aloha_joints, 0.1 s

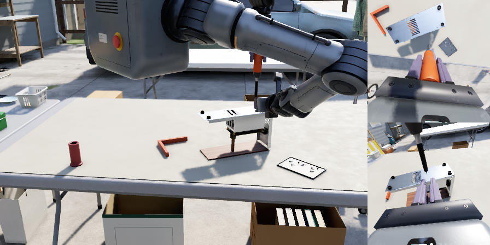R joints 62 63 -106 118 8 5 -124, 435 -80 231, 39 86 -32, 91 -42 0, 12. L joints 120 0 -109 90 -72 30 42, 448 -51 392, 0 1 -100, 68 -74 -1, 35. Torso joints 485. Base. Camera -522 -924 642, 55 75 -36, 80 -60 -2
[2.103, -0.008, -1.895, 1.565, -1.252, 0.528, 0.741, 0.37, 1.074, 1.098, -1.845, 2.061, 0.141, 0.087, -2.157, 0.12, 0.485, 0.000, 0.000, 0.000]

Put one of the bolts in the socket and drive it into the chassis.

[2.105, -0.001, -1.894, 1.572, -1.253, 0.528, 0.740, 0.26, 1.127, 1.122, -1.855, 2.033, 0.021, 0.146, -2.154, 0.12, 0.485, 0.000, 0.000, 0.000]
